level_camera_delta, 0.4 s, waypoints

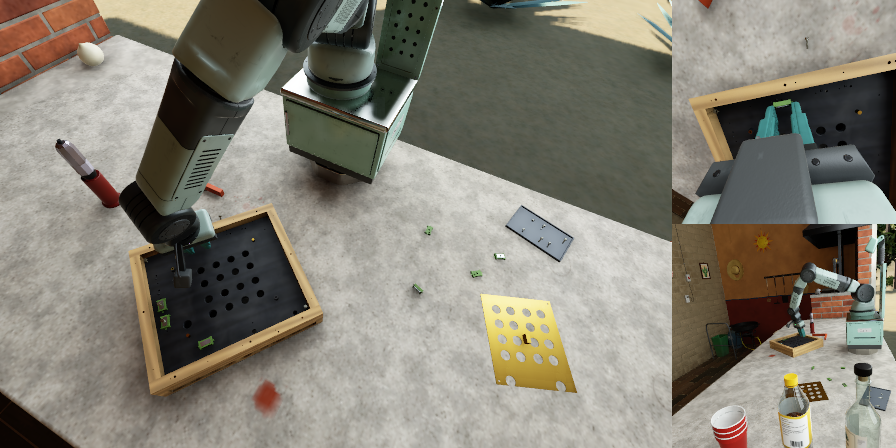R -252 570 308, -13 95 28, 91 0 42, 22. Camera 644, 5 84 54, 100 -6 0

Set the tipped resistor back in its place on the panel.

R503500497467499483494
